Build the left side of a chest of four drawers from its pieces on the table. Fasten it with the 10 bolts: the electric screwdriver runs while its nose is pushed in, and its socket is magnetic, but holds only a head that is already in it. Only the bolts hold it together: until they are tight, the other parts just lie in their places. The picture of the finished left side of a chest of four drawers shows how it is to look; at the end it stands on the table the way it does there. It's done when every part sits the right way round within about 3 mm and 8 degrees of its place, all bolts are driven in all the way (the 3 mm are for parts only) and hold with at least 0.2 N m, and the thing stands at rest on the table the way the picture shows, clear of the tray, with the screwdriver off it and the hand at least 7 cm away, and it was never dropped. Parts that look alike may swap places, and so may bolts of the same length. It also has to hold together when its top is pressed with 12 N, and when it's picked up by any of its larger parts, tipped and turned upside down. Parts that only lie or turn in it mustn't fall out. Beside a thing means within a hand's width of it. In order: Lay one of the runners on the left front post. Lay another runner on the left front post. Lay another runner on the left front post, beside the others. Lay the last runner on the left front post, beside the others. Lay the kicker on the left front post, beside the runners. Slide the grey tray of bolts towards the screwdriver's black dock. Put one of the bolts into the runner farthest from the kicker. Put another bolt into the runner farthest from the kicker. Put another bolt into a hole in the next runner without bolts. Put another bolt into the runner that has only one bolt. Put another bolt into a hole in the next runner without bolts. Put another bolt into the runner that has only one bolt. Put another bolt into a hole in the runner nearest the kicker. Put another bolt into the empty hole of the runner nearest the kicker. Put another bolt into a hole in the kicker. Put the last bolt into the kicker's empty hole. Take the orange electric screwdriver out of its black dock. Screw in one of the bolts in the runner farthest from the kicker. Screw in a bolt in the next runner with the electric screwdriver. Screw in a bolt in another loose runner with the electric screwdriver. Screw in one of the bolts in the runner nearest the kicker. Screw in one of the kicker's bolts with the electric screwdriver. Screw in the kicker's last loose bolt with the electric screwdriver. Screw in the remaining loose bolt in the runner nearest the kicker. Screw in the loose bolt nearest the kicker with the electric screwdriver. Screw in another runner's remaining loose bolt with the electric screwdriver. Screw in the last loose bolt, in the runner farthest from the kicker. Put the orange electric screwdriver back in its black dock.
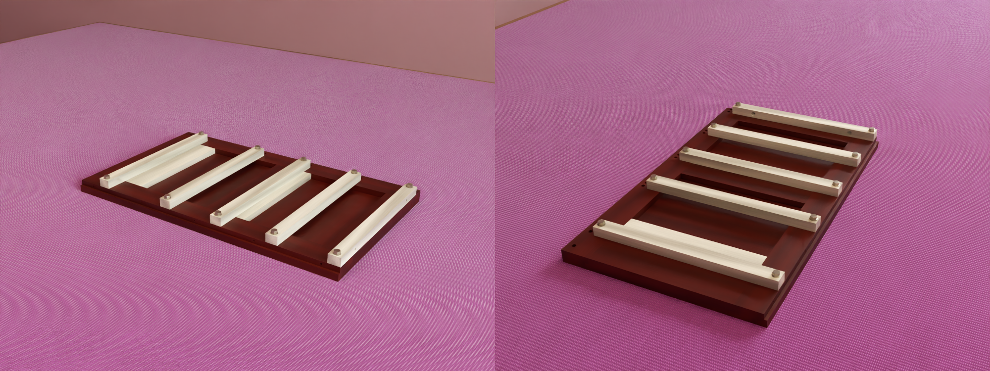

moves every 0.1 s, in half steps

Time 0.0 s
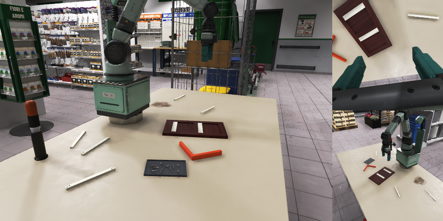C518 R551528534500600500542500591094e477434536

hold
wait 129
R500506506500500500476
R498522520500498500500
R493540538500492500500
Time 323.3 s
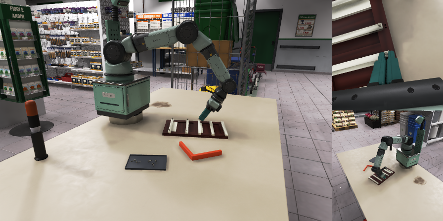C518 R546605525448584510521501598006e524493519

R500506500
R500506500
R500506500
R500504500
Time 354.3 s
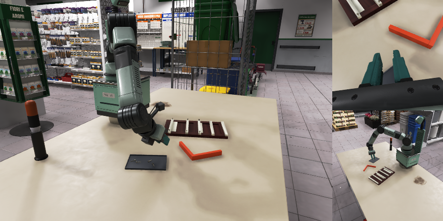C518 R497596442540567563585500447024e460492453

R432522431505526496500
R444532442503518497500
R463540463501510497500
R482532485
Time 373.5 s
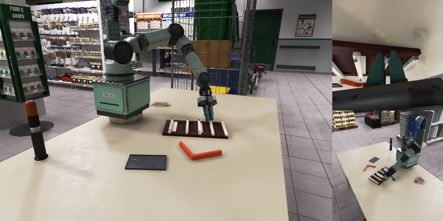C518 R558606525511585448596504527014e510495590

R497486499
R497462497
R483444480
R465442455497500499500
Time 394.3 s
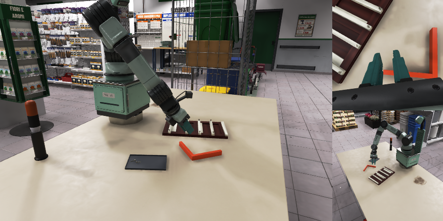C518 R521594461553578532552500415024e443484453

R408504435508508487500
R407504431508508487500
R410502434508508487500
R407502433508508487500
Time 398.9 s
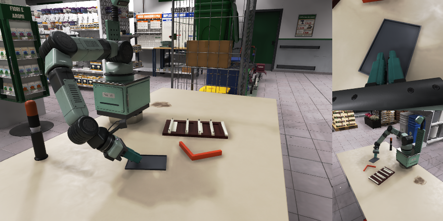C518 R473608428569564533544500410011e401510454

R501504496
R501502496
R501504497
R500506500
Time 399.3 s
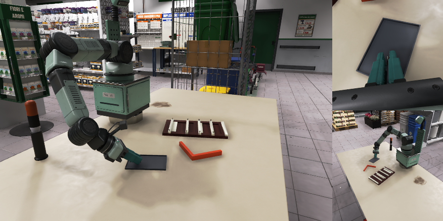C518 R473608427569564533544500410011e402511454

R500506500
R500504500e494510502
hold
hold
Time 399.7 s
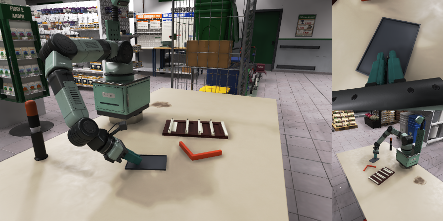C518 R473609427569564533544500410011e401512454

hold
hold
hold
hold
hold
hold
hold
hold
hold
R500502500500500500489
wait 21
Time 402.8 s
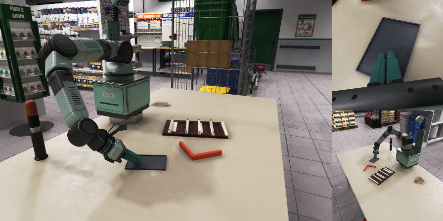C518 R473609427569564534544500410006e401512454

R503482503499498503500
R507458508497496505500
R524444524493488511500
R544448547489480518500
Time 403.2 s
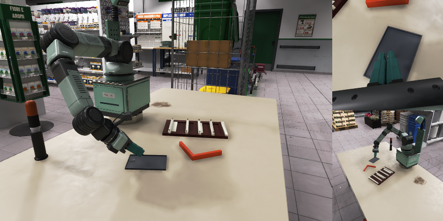C518 R477601431563569535549499413006e403503454

R560460563486476523500
R565472572485476526500
R569486577483474524500
R571494578480474523500e609434507
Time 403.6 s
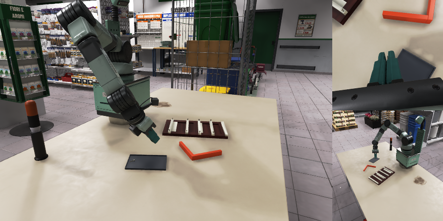C518 R491596446543583536564500423006e421485454

R573498577480474523500
R571498572479476521500
R572498574477474520500
R570498576477474520500
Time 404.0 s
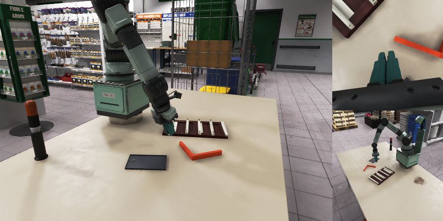C518 R506596462524593528577500436006e448472459

R572498576476476518500
R575496571476476516500
R574496569474474517500
R572496569474474517500
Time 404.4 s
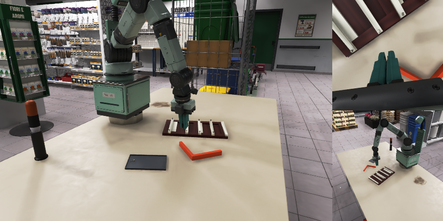C518 R519595475510598516586500449006e479464476

R573498571473476513500
R576498572472476511500e606494630
R576498574472474511500
R574496573472474511500
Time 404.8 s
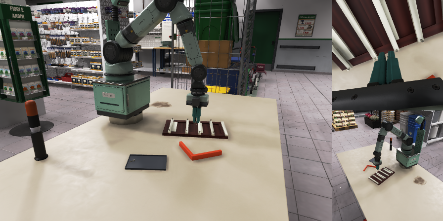C518 R537595492498600494595500468006e502462503

R575496571471474509500
R576496566471476507500
R576496568470476505500
R577496572470474503500
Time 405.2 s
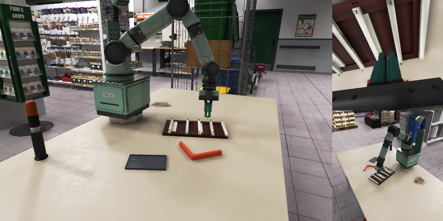C518 R550594504496597476599500483006e514467532

R580500573469474501500
R583506570471474501500e521554607
R579518563471476501500
R570530555472478498500
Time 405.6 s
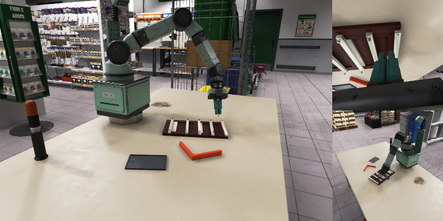C518 R567595519501590455600500501006e519478555

R546540540480484498500
R520542517491492499500
R505530503
R501514502500498500500
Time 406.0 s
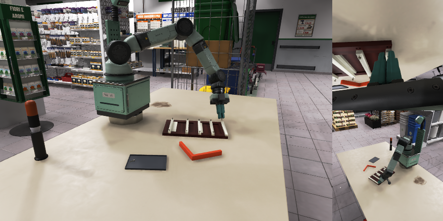C518 R574603524505585447600500509006e521489564

R500502500
hold
hold
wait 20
R502500499
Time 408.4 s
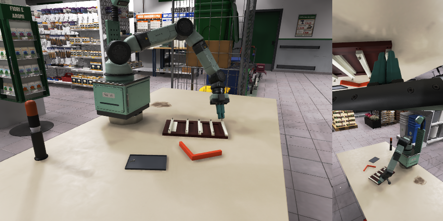C518 R574603524505585448600500509006e521489564

R504502499
R504504499
R502506499
R500506500
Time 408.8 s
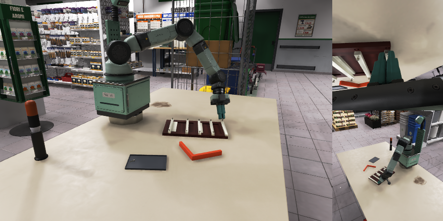C518 R574604524505585448600500509006e521490563

R500506500
R500506500
R500508500
R500508500
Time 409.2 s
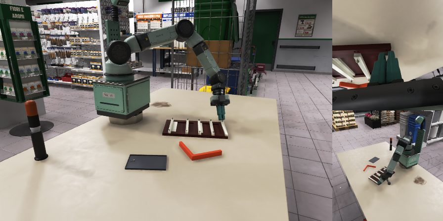C518 R574605524505585448600500509006e522491564

R502506499
R502504499
R500504500
R500504500
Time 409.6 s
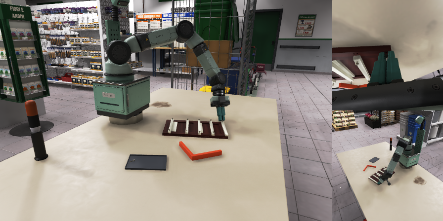C518 R574606523505585448600500509006e522492564

hold
hold
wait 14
R500500500500500500515
R500500500500500500508
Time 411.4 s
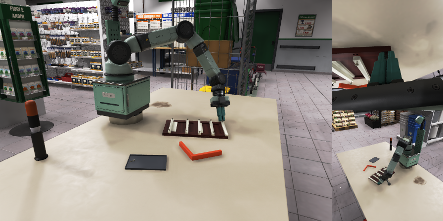C518 R574607523505585448600500509012e522492564

hold
hold
hold
hold
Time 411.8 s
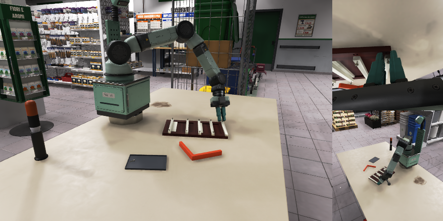C518 R574607523505585448600500509014e522492564

R500490500
R497466499
R486446488500502500500e486448490
R464442465498506501500
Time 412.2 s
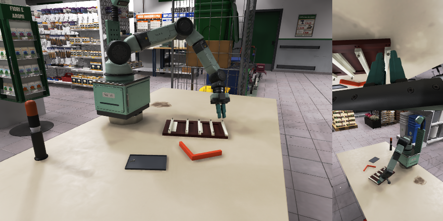C518 R573600523505585448600500509014e521487563

R444452444498510501500
R430470432496514499500
R419482425496520499500
R417492424494526500500
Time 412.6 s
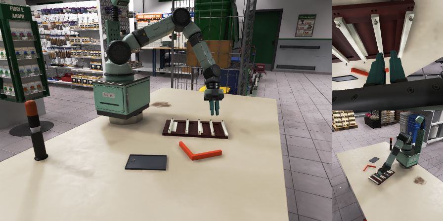C518 R561594511501584445600499501014e517477561

R418496421492530502500e502492479
R416500420490534503500
R414500420490536503500
R412500423490538503500
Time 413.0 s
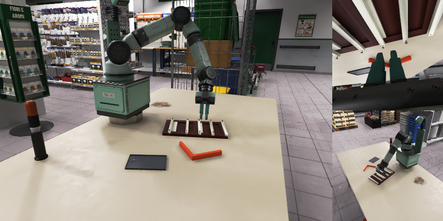C518 R542593493486580442597500476014e518477556

R413500425492538502500
R411500425492538502500e513508454
R412500427491536505500
R412500427492536507500
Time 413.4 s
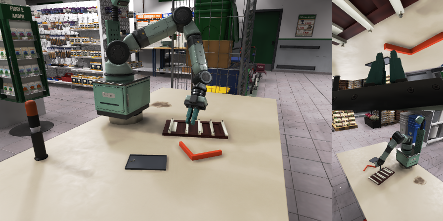C518 R523593477468576444587500451014e520479548

R411500425492538507500
R411502424493538504500
R414502429494536506500e505518423
R412500427494538506500
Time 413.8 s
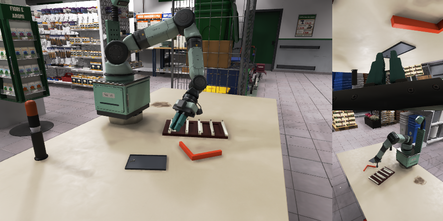C518 R505593462451572451570500429014e522483534

R416500428494536506500
R418502427494534508500
R414502429496532508500
R411502425497528505500
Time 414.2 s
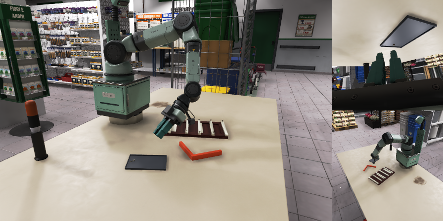C518 R487594447436567463550500414014e521488516

R413508425497522505500e478524411
R418516427497516505500
R430524438499512503500
R453534456
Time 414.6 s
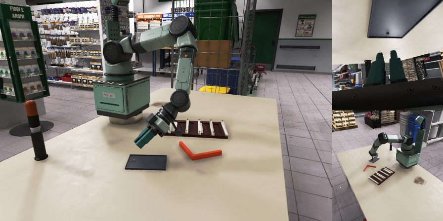C518 R470597432429565471538500407014e517494499

R475536474498502501500
R491520490
hold
hold
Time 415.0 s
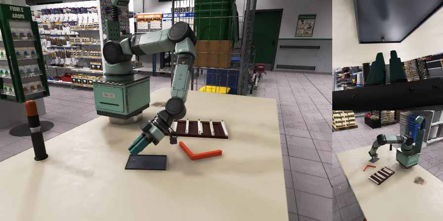C518 R466601429429564472537500407014e516499495

hold
hold
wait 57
R502496499
R508478498501500497500
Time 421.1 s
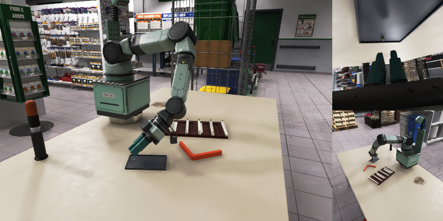C518 R466600429429564471537500407014e516499495

R515462495504498492500
R524462488508494481500
R534470483512492473500
R543478476515490468500
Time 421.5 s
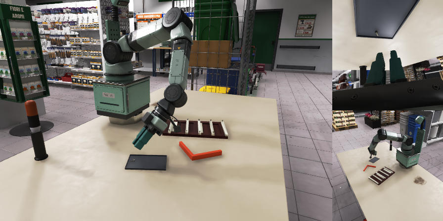C518 R472593426441576473541500409014e510486493

R547486475516490465500
R547488475516490465500
R550492478517488467500
R555492474519488467500
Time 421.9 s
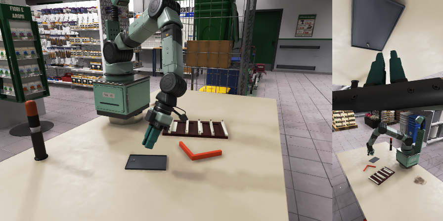C518 R483591421463591479549500413014e497474483

R553494475519490467500
R553494475519490467500
R552496477521488468500
R552496477521488468500
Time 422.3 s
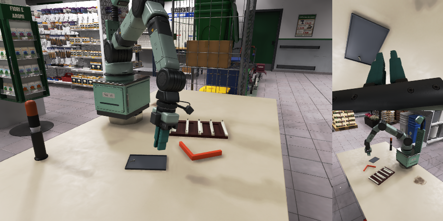C518 R494589415486599491556500417014e481471472

R550498478520490471500e434520450
R548498478514494479500
R538496482510496486500
R522498489
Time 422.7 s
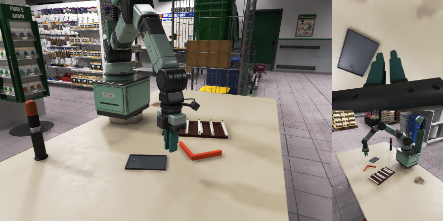C518 R503589411500600500559500420014e472475465

hold
hold
hold
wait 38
R490502507
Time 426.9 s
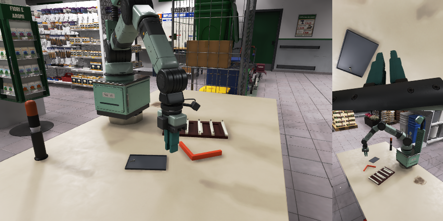C518 R503589411501600500559500419014e472476464

R476506516
R464508520494504508500
R458510520488506516500
R456508520484508522500
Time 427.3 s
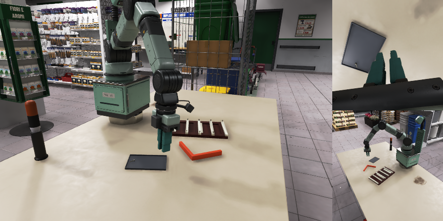C518 R495591415493600495557500418014e474473467

R452508520483510526500
R452508522482510529500
R454508519482510529500
R454508521483510531500
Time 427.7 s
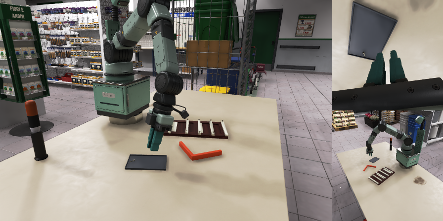C518 R485592419473595484550500414014e486472476

R457508522483512531500e571526546
R459508522483512531500
R456508520483510533500
R456510520485510532500
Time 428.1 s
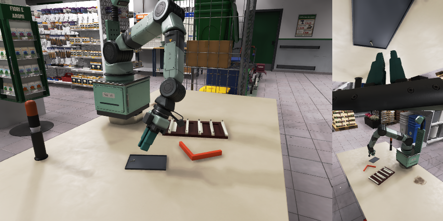C518 R476594424451584476544500410014e501478485

R458510520485512532500
R459512522487512531500
R459516523487510531500
R468522517491506524500
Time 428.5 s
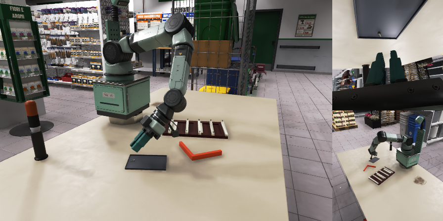C518 R467597428432569473536500407014e513491493

R476528512495504516500
R487522506496502508500
hold
hold
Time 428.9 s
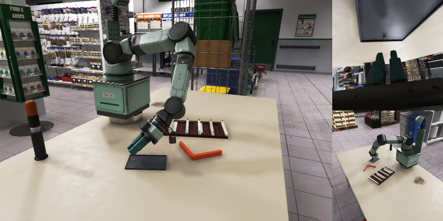C518 R465601429429564473535500406014e516499495

hold
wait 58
R500494500
R502476499501500497500
R509462495503498491500
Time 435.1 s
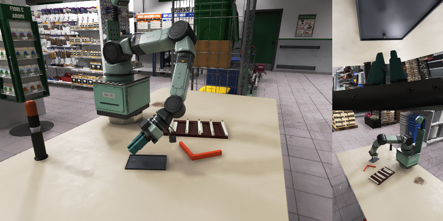C518 R465599429429565473535500406014e516497496

R524462488508494481500
R536472482512490473500e447418466
R543480476515490468500
R548484472516488465500
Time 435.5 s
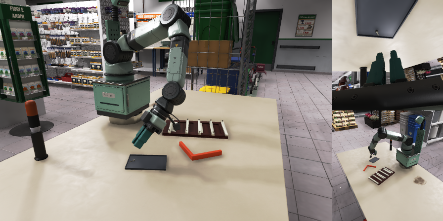C518 R471593427441576474540500408014e506481490

R554486472516488465500
R554490472517488467500
R554494472519488467500
R554496472519490467500
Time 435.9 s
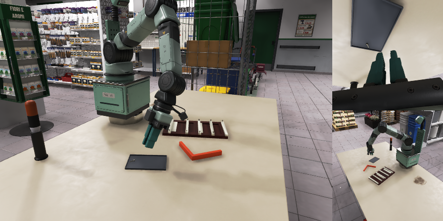C518 R483590420466592481549500413014e491472480

R557496474519490467500
R557496475521488468500
R553496477521488468500
R552496477518490471500
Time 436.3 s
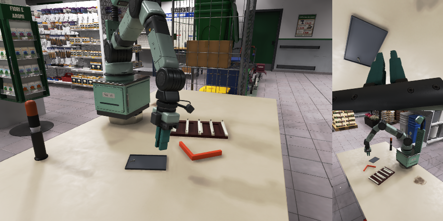C518 R495589415490599493556500417014e477472469

R550496478514492479500
R541498483508496487500
R522498489
R506500498501500497500
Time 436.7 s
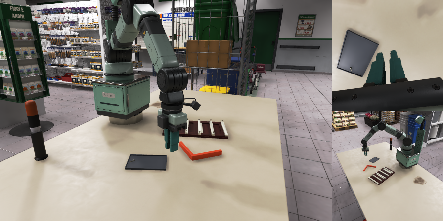C518 R503588411500600500559500419014e473476465

hold
hold
hold
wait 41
R493502504
